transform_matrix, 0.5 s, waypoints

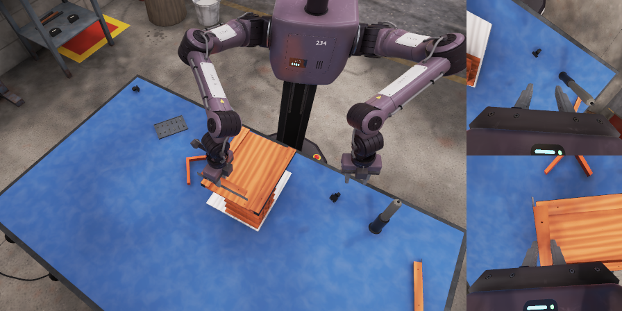R 596 -239 246, 0 0 -100, -94 34 0, 24. L 526 208 257, -1 12 -99, -3 99 12, 45. Base. Camera 1113 -59 1186, -55 -14 -83, -19 98 -4
right matrix: -0.344 -0.939 -0.001 0.596 -0.939 0.344 -0.001 -0.239 0.001 0.000 -1.000 0.246; gripper: 0.024
left matrix: -0.999 -0.033 -0.007 0.526 -0.034 0.992 0.122 0.208 0.003 0.122 -0.993 0.257; gripper: 0.045
base: 0.000 0.000 0.000

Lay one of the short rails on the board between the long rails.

right matrix: -0.344 -0.939 0.000 0.596 -0.939 0.344 0.002 -0.240 -0.002 0.001 -1.000 0.246; gripper: 0.001
left matrix: -0.999 -0.033 -0.007 0.525 -0.034 0.992 0.123 0.206 0.003 0.123 -0.992 0.257
base: 0.010 0.025 0.000
